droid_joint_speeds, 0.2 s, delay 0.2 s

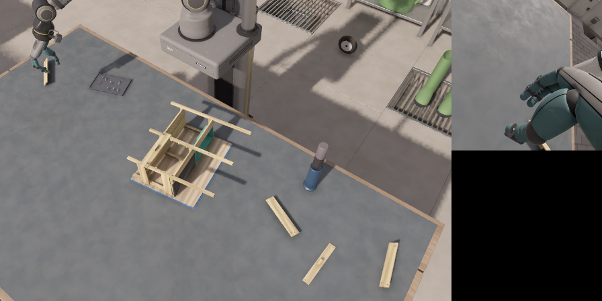R joints 46 49 19 69 -17 43 1, 535 -295 166, -23 12 -96, 86 -43 -26, 38, tips 13 15 104, 18 65 105, 3 65 105. Torso joints 573. Base. Camera 1033 854 1138, -48 -35 -81, -60 80 1

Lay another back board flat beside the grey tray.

[0.27, 0.15, -0.08, -0.29, 0.07, 0.19, -0.19, 0.52, 0.000, 0.000, 0.000, 0.000, 0.000, 0.000, 0.000, 0.000, 0.000, 0.000, 0.000, 0.000, 0.00]
